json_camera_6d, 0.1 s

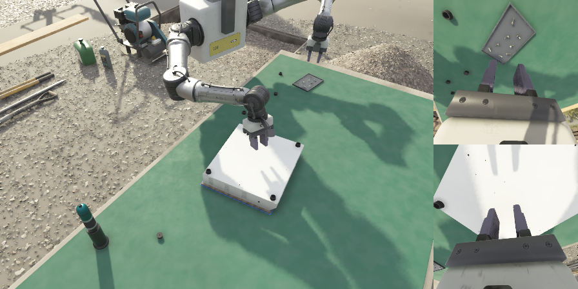R 152 -4 1076, 12 84 53, -88 33 -33, 30. L 479 -425 1473, 0 71 70, 95 22 -23, 35. Base. Camera 878, -1 -71 -70
{"right": {"position": [0.152, -0.004, 1.076], "rotation": [0.453, 0.428, -0.782, -0.884, 0.332, -0.330], "gripper": 0.030}, "left": {"position": [0.479, -0.425, 1.473], "rotation": [0.316, -0.665, 0.677, 0.949, 0.219, -0.228], "gripper": 0.035}, "base": [0.000, 0.000, 0.000]}

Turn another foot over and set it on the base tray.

{"right": {"position": [0.139, -0.025, 1.093], "rotation": [0.442, 0.466, -0.767, -0.892, 0.322, -0.319], "gripper": 0.030}, "left": {"position": [0.437, -0.401, 1.467], "rotation": [0.283, -0.672, 0.684, 0.959, 0.196, -0.204], "gripper": 0.035}, "base": [0.000, 0.000, 0.000]}
